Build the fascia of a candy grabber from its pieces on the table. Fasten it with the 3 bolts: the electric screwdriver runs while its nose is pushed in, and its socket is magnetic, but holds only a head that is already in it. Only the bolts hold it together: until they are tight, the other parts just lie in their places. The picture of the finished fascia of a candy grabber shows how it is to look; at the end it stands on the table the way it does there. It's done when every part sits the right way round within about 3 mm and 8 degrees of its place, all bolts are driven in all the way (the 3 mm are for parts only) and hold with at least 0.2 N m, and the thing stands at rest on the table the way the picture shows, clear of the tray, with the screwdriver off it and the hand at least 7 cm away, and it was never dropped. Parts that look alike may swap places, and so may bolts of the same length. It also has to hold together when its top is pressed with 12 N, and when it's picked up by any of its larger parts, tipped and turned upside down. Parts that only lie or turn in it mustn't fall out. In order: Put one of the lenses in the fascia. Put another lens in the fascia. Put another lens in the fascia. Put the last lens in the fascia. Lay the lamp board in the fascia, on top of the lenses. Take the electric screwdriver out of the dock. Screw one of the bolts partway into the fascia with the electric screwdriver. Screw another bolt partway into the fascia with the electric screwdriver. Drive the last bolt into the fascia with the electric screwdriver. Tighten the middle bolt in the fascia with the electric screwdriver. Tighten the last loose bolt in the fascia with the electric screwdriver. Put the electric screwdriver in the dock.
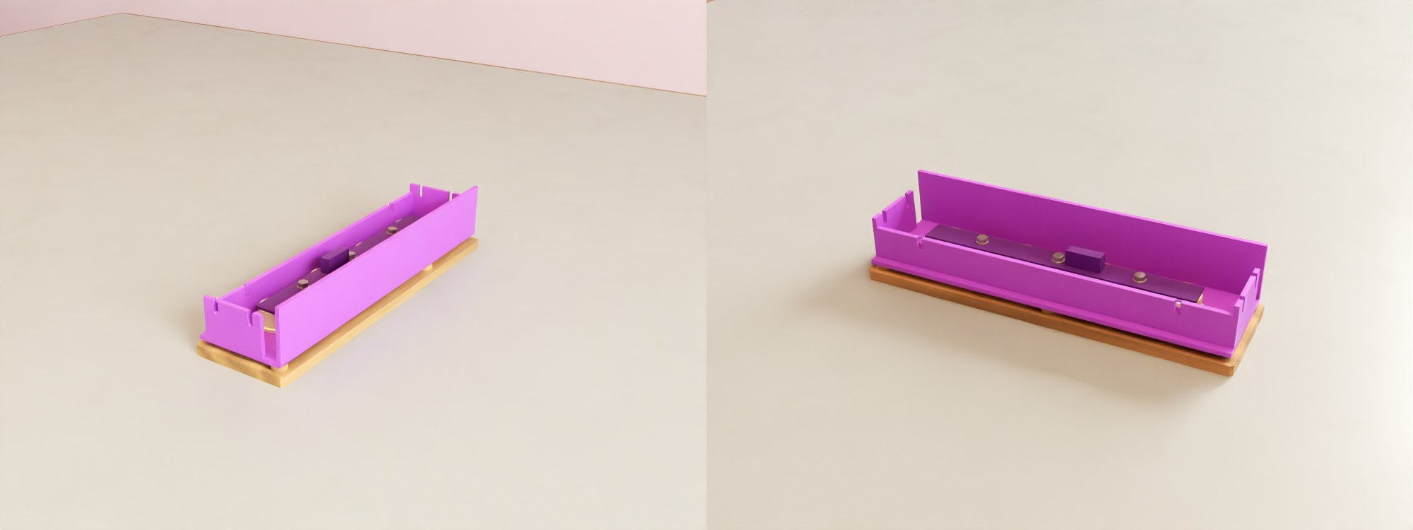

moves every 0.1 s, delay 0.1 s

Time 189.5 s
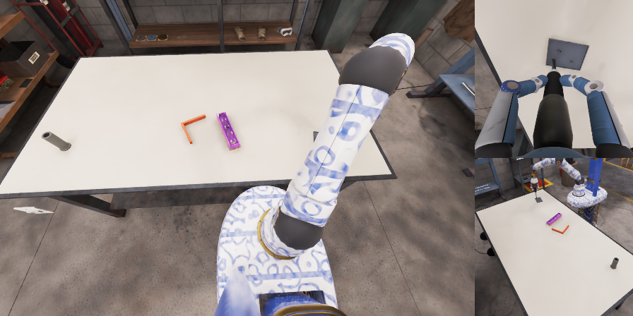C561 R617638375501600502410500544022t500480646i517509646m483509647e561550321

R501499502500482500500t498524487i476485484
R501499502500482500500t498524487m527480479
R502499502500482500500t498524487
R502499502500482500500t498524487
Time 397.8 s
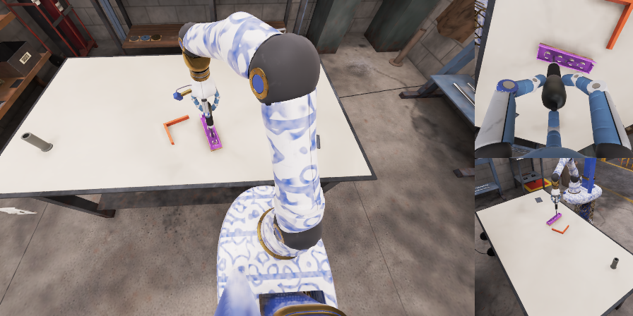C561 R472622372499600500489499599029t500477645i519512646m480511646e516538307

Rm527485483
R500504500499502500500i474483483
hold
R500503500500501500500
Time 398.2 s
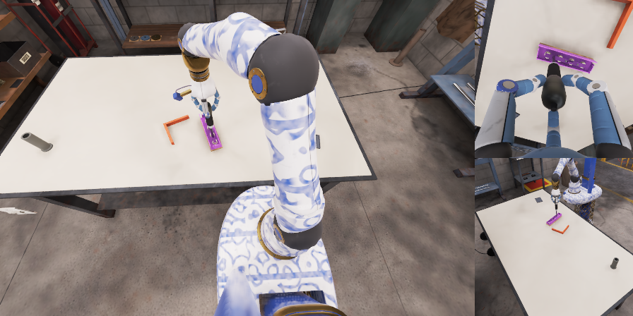C561 R472623372500600500490500600028t500477645i519512646m480510646e516538307

R500503500500501500500
hold
R501503500500502500500
hold
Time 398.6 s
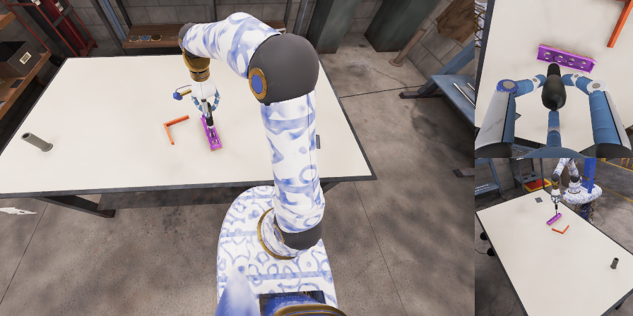C561 R472623372499600500492500600028t500477645i519511646m481511646e516538307

hold
R500503500500501500500i469490483m521479485
R500503500500502500500i462498482m513475487
R500500500500500500500i461503483m509470487
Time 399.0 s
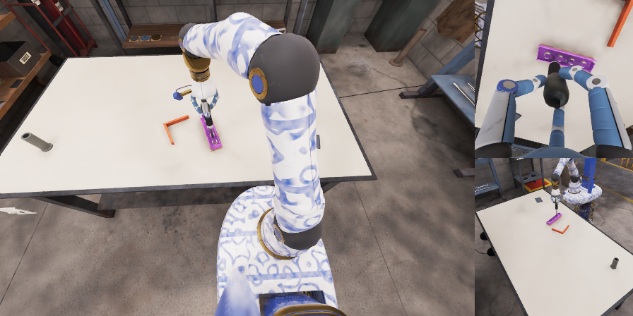C561 R472623372499600500493500600030t500478645i527499645m493519643e516538307

Rt501520490i462504483m509468486
Rt501521490i463503483m512468485
Rt501521489i470497484m523473482
Ri481491488m532482482
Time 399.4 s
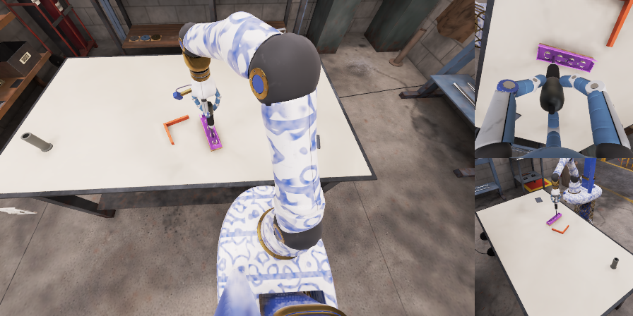C561 R472623372499600501492499600028t500478645i512512644m473509646e516538307

Ri490487492m538489482
Ri493485493m540492482
Rt500517492i495487495m537493485
R499500500t500515493i494489495m532491487
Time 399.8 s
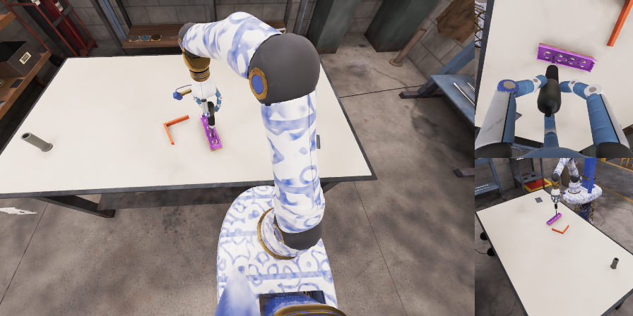C561 R472623372500600501493499600029t500479645i510513644m472509646e516538307

Rt500513494m527488488
R500500500i489493494m523486489
R500500500t499513495i488495495m521486490
Rt499513494i489496495m520487490
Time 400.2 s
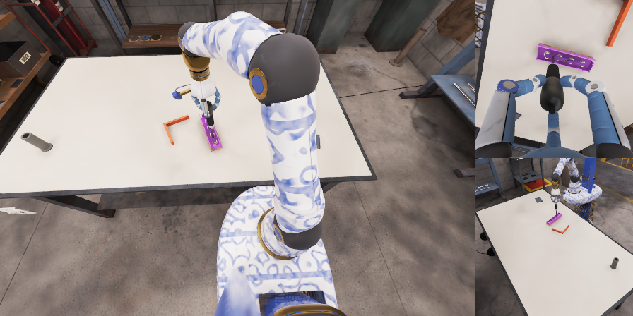C561 R472622372499600501493499600029t500477646i516510645m477512646e516538307

Rt499513495i490496496
Rt499513495m520488491
Rt499512495i491496496
Rt499512494
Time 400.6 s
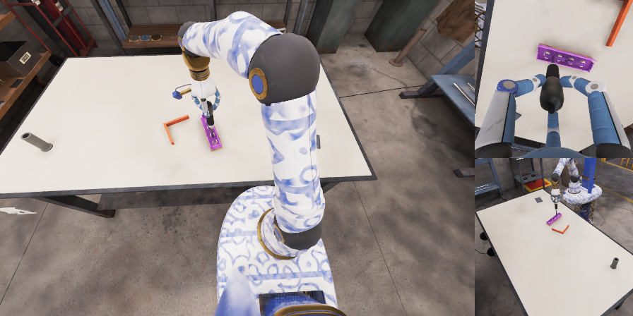C561 R472622372499600501493499600029t500477646i516510645m476512646e516538307

Rt499512494i492496496m519488491
Rt499512495i492497497
Rt499512495
Rt499512495
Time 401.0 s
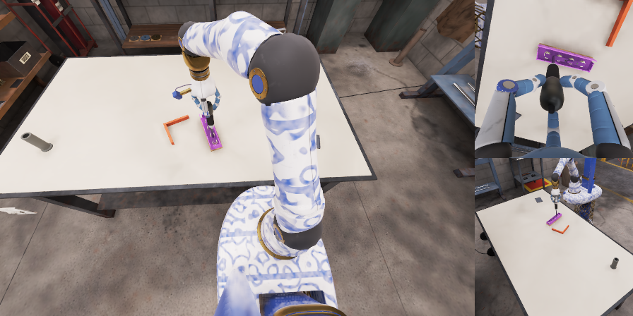C561 R472622372499600501493499600029t500477646i516510645m476512646e516538307

Rt499512495i493497497
Rt499512495
Rt499512495
Rt499512495
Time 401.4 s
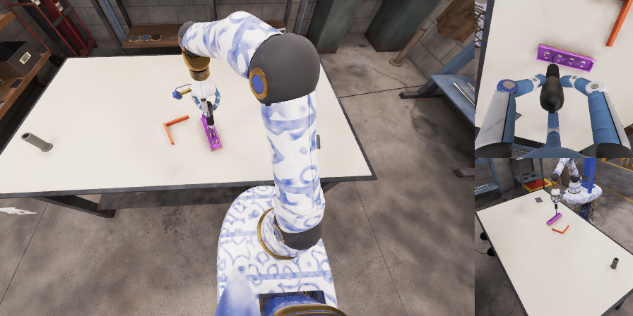C561 R472622372499600501493499600029t500477646i516510645m477512646e516538307

Rt499512495
Rt499512495
Rt499512495
Rt499512495
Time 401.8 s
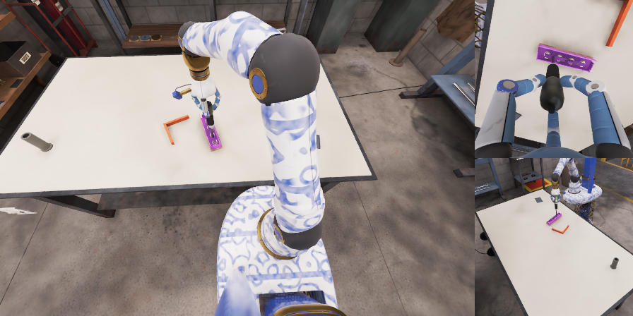C561 R472622372499600501493499600029t500477646i516510645m477512646e516538307

Rt499512495
Rt499512495m519488491
Rt499512495
Rt499512495i493498498
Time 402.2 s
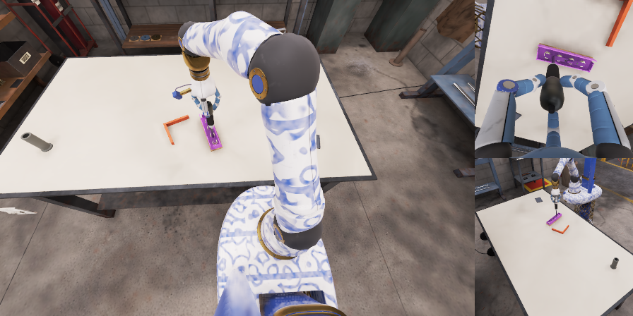C561 R472622372499600501493499600029t500477646i516510645m477512646e516538307

Rt499512495
Rt499512495
Rt499512495
Rt499512495
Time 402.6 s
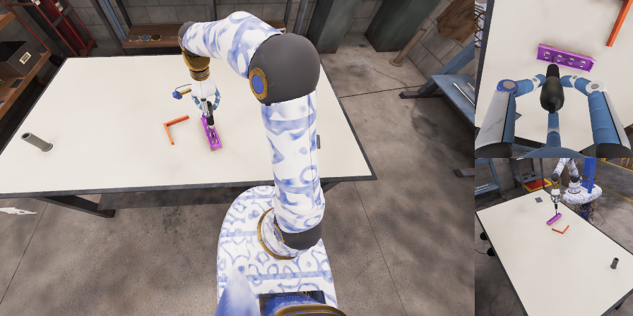C561 R472622372499600501493499600030t500477646i516511645m477512646e516538307

Rt499512495
Rt499512495
Rt499512495
Rt499512495
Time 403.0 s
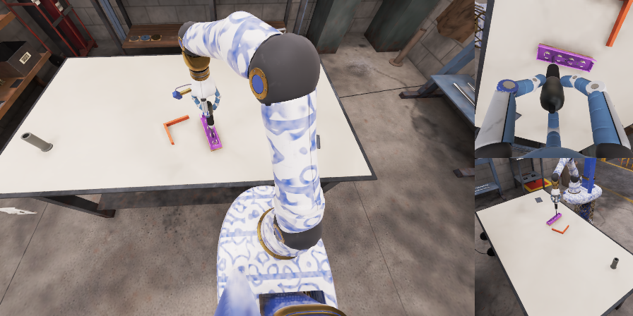C561 R472622372499600501493499600030t500477646i516511645m477512646e516538307

Rt499512495
Rt499512495
Rt499512495
Rt499512495i493498498
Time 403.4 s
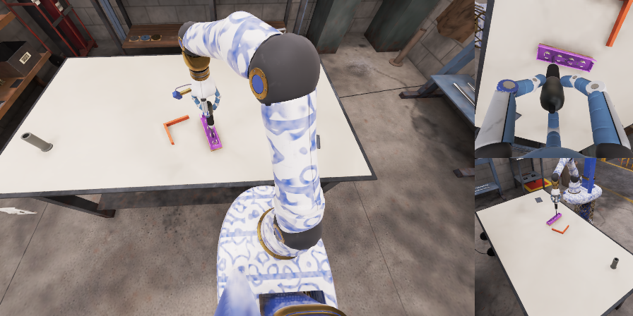C561 R472622372499600501493499600030t500477646i516511645m477512646e516538307

Rt499512495
Rt499511495m519488490
Rt499511495
Rt499511495
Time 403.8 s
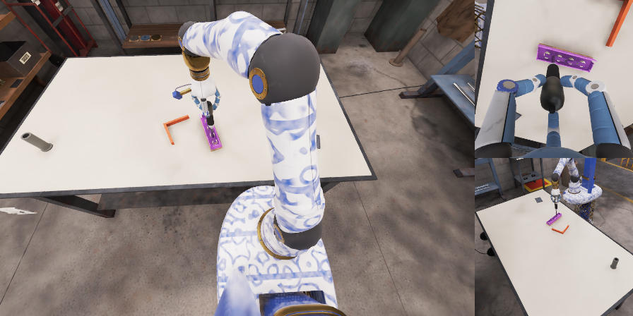C561 R472622372499600501493499600030t500477646i517511645m477512646e516538307

Rt499512495
R503500504497500502500t499518491i485493493m529482482
R509500511493500505500t499521489i481491490m533480478
R514501518489500508500t499522489i481490490m533480477
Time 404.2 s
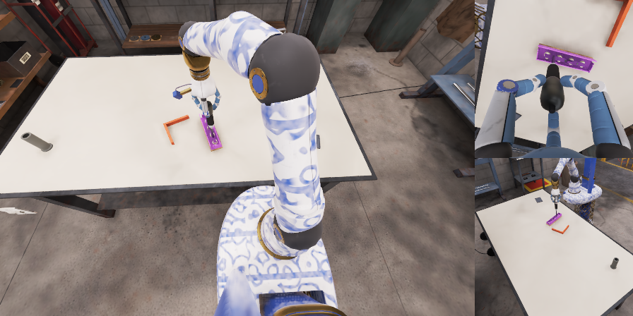C561 R472622373498600499493500600029t500477646i516511645m477512646e517538308

R517502521487499510500t499522489i481491490m532481479
R518504522487499511500t499522488m530481480
R518507522487500511500t499522488
R516510520487500510500t499522489
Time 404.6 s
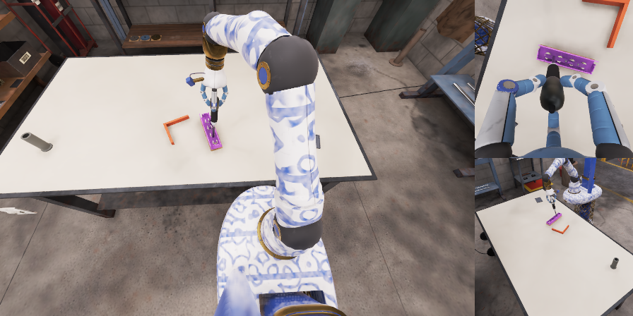C561 R478623381485597482491516598028t500478646i516510645m478512646e521545319

R515512520487500510500t499521489i482491491
R512509515490500508500t499521489
R507504507494500504500t498521489m531481480
R500496500499499501500t498521489
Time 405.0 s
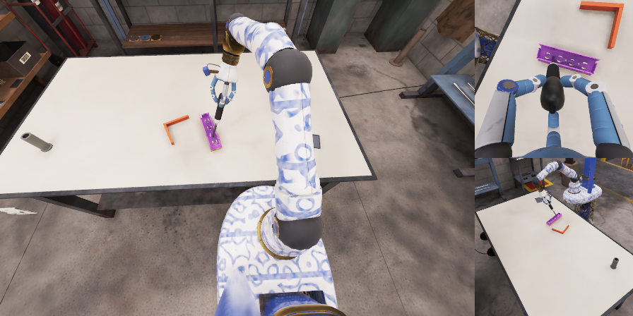C561 R484626388472590466488532594028t500478645i516511645m478512646e526558332

R497489497502499499500t498521489i483491491
R495480494505500495500t498521489
R490472489509501492500t498521489
R482469488512500490500t498521489
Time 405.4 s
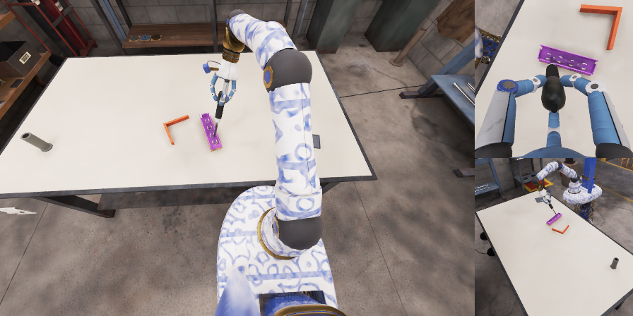C561 R484623387474591468488530595029t500478645i517510645m478513646e525556330

R476471493513500488500t498521489
R472482498514500488500t498521489i482492491
R470496499514500488500t498521489
R475507496512500490500t498521489m530480480
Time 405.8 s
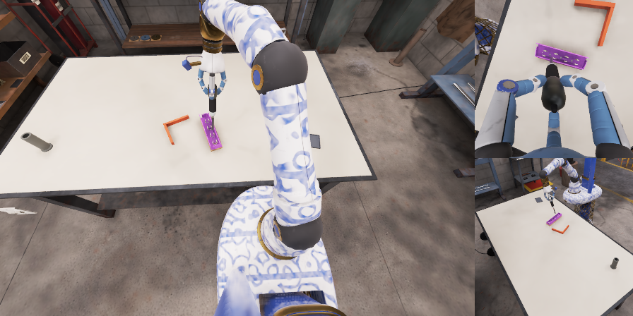C561 R475612385489598486491513599028t500478645i517510646m478513646e517548321

R482514493510500492500t498521489
R491512492506500495500t498521489
R496505495503500498500t498521489
Rt498521489
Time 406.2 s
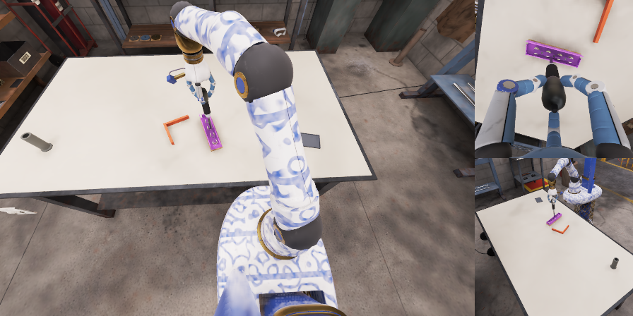C561 R467617383501600500492500600029t500478645i517511646m478513646e511546316

Rt498521489
Rt498521489
Rt498521489
Rt498521489m530479480
Rt498521489
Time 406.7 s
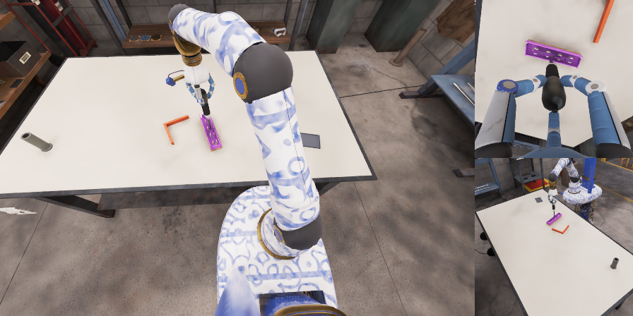C561 R467617383502600501492500600029t500478645i517511646m478513646e510545315

Rt498521489
Rt498521489
Rt498521489
Rt498521489i482492491
Rt498521489
Rt498521489
Rt498521489
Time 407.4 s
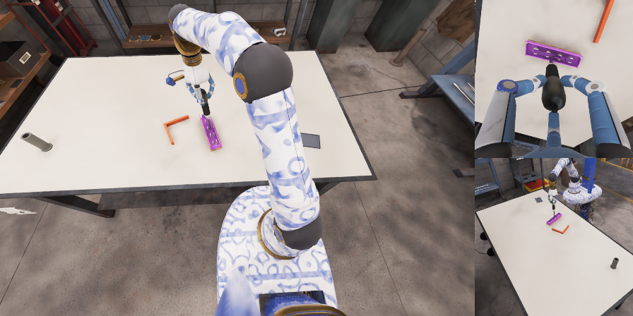C561 R467617383502600501492500600029t500478645i517511646m478513646e510545315

Rt498521489
Rt498521489
Rt498521489
Rt498521489
Rt498520489
Rt498520489
Rt498520489
Rt498520490m530479479
Rt498520490
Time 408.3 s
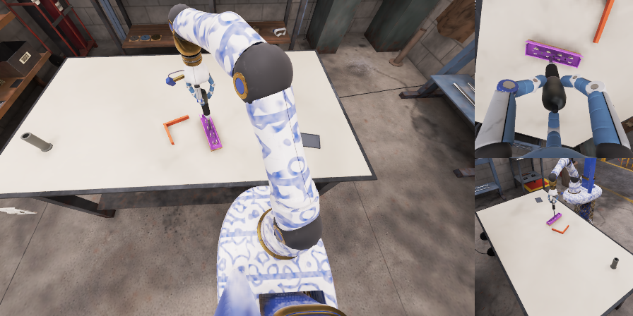C561 R467617383502600501492500600028t500478645i517511646m478513646e510545315

Rt498520490
Rt498520490
Rt498520490
Rt498520490
Rt498520490
Rt498520490
Rt498520490
Rt498520490
Rt498520490
Rt498520490
Rt498520490
Rt498520490
Rt498520490
Rt498520490
Rt498520490
Rt498520490
Rt498520490
Rt498520490
Rt498520490
R501500499502500502500t498520490
R502503498504500504500t498520490
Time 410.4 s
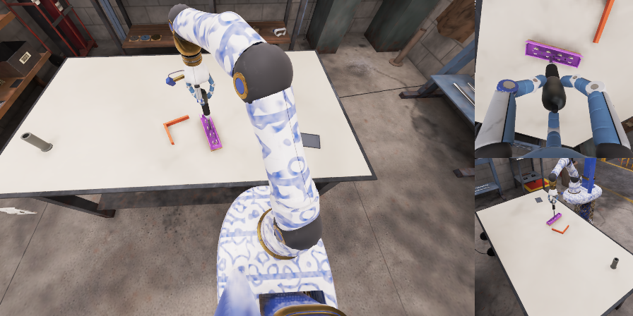C561 R467617383501600501492499600029t500478645i516511646m478512646e511545315

R502502498504500503500t498520490
Rt498520490
Rt498520490
R500499500t498520490
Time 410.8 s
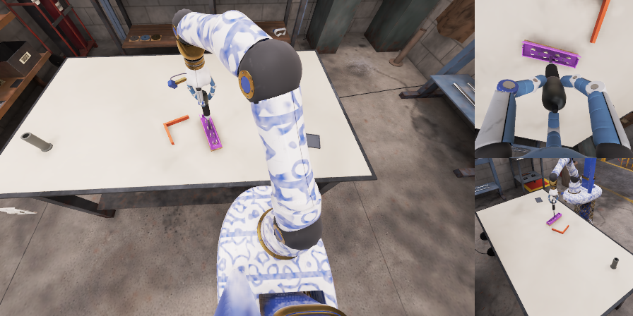C561 R467619382498600505492495600029t500478645i516511646m478512646e513543312

Rt498520490
Rt498520490
Rt498520490
Rt498520490
Rt498520490
Rt498520490
Rt498520490
Rt498520490
Rt498520490
Rt498520490
Rt498520490
Rt498520490
Rt498520490
R501501501t498520490
R501503501t498520490
R501502501t498520490
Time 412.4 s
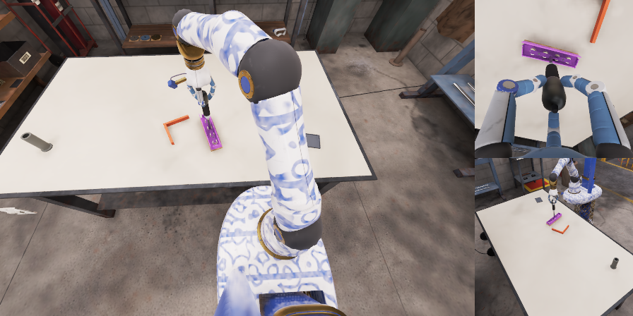C561 R467619383498600505492495600029t500478645i516511646m478512646e513543313

R500500501t498520491
R500500501t498520490
Rt498520490
R500500500t498520490
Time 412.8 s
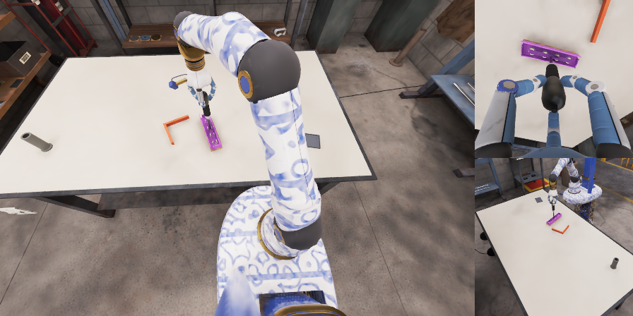C561 R467620383498600505492495600029t500478645i516511646m478512646e512543313

R500500500t498520490
Rt498520490
R500500499t498520490
Rt498520490m531479478
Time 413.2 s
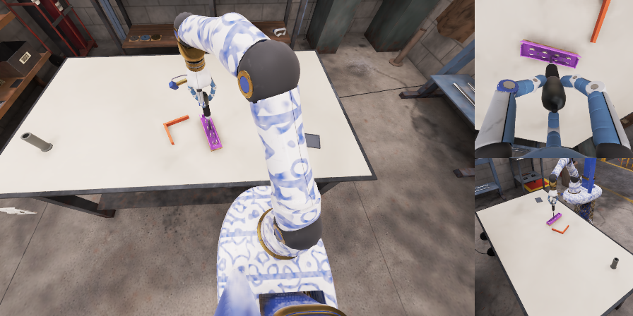C561 R467621383498600505492495600029t500478645i516511646m478512646e512543313

R500499500t498520490
Rt498520490
Rt498520490
Rt498520490
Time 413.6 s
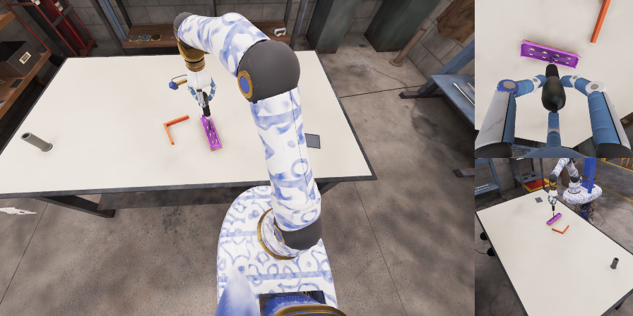C561 R467621383498600505492495600029t500478645i516511646m478512646e512543313

Rt498520490
Rt498520490
Rt498520490
Rt498520490
Rt498520490
Rt498520490
Rt498520490
Rt498520490
Rt498520490
Rt498520490
Rt498520490
Rt498520490
Rt498520490
Rt498520490
R501499499t498520490
Rt498520490
R500499498t498520490i483492491
Rt498520490
R499499498t498520490
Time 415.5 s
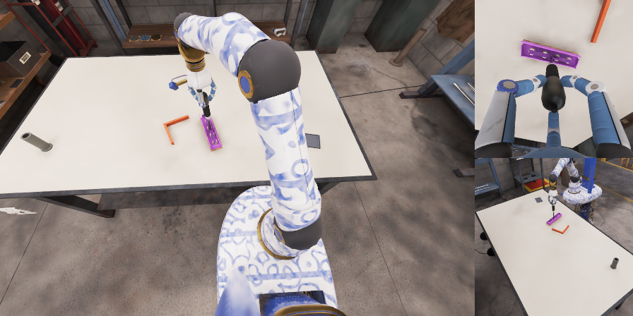C561 R467621383498600505492495600029t500478645i516511646m478512646e512543313

Rt498520490
R500499499t498520490
R502500500t498520490
R502500501t498520490
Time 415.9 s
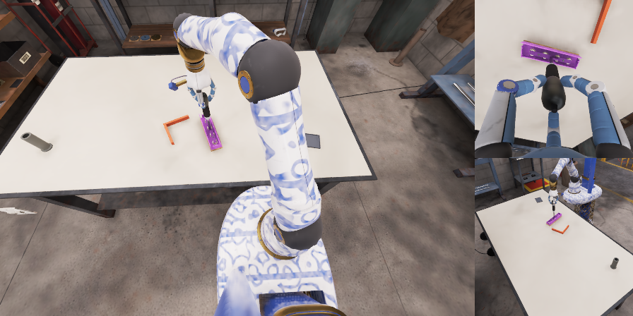C561 R467621382498600505492495600029t500478645i516511646m478512646e512543312

R501500502t498520490
R499500501t498520490
R498499500t498520490
Rt498520490
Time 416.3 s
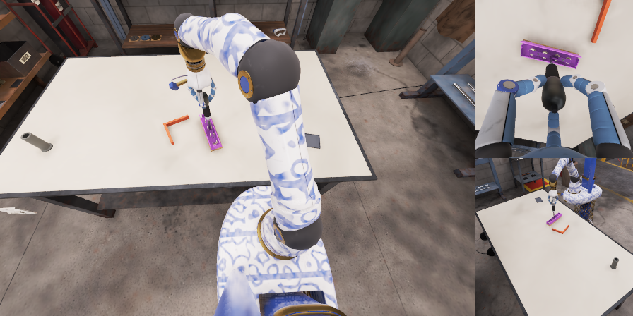C561 R467621383498600505492495600029t500478645i516511646m478512646e512543313

R500500499t498520490
Rt498520490
Rt498520490
Rt498520490
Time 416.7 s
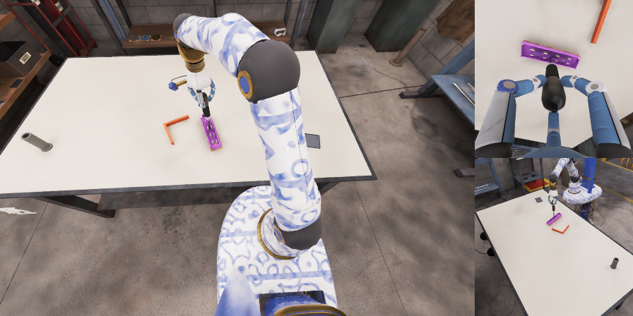C561 R467621383498600505492495600029t500478645i516511646m478512646e512543313

Rt498520490
Rt498520490
Rt498520490
Rt498520490
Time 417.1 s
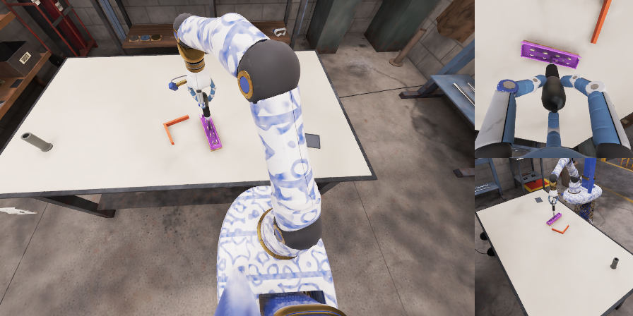C561 R467621383498600505492495600029t500478645i516511646m478512646e512543313

Rt498520490
Rt498520490
Rt498520490i483491491
Rt498520490
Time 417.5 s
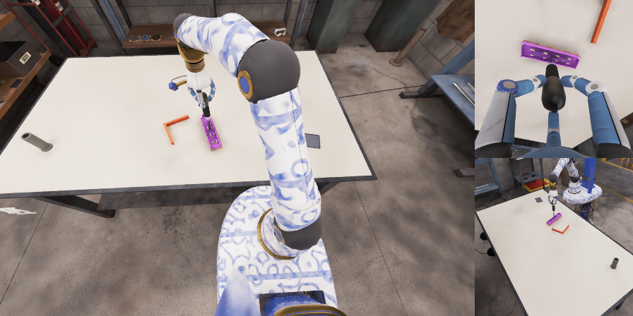C561 R467621383498600505492495600029t500478645i516511646m478512646e512543313

Rt498520490
Rt498520490
Rt498520490
Rt498520490
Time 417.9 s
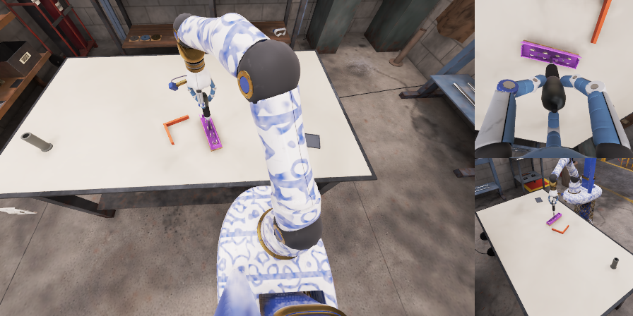C561 R467621383498600505492495600029t500478645i517511646m478512646e512543313

Rt498520490
Rt498520490
R501501500t498520490i483492491
R501502500t498520490
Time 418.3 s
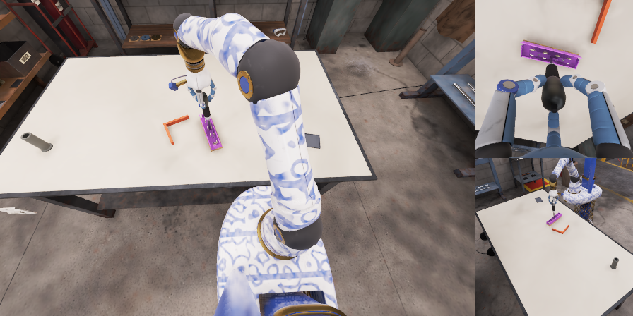C561 R467621383498600505492495600029t500478645i517511646m478512646e512543313

R500503500t498520490
Rt498520490
R500503500t498520490
Rt498520490
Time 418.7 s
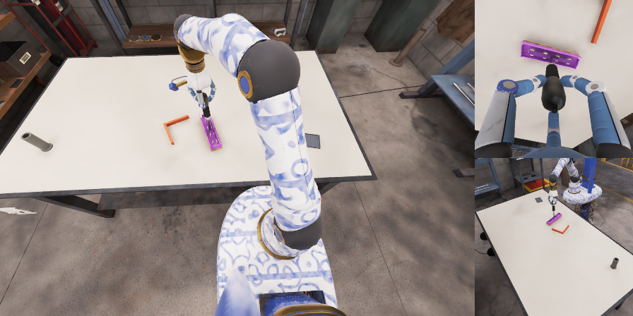C561 R467621383498600505492495600028t500478645i517511646m478512646e512543313

Rt498520490
R500501501t498520490
R500500501t498520490
R500499500t498520490
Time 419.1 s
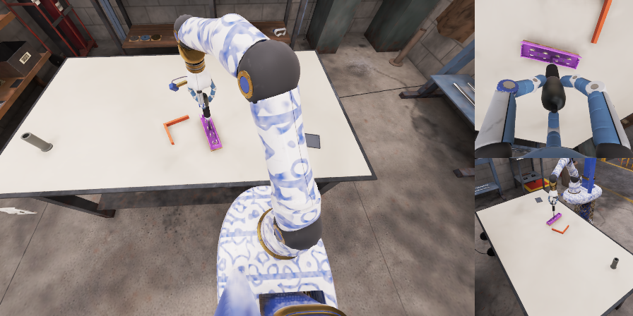C561 R467621383498600505492495600028t500478645i516511645m478512646e512543313

R500499500t498520490
Rt498520490
Rt498520490
Rt498520490
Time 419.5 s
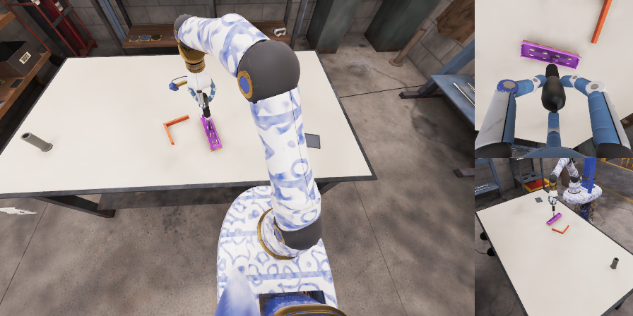C561 R467621383498600505492495600028t500478645i517511646m478512646e512543313

Rt498520490
Rt498520490
Rt498520490
Rt498520490
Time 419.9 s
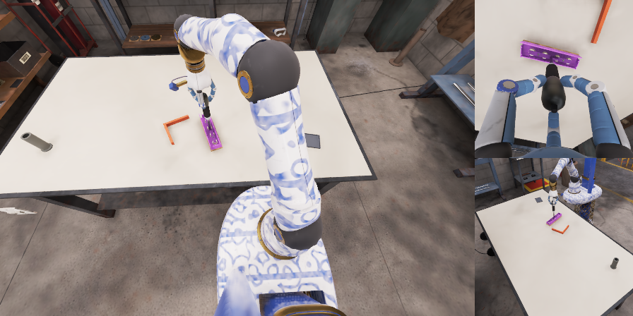C561 R467621383498600505492495600028t500478645i517511646m478512646e512543313

Rt498520490
Rt498520490
Rt498520490
Rt498520490
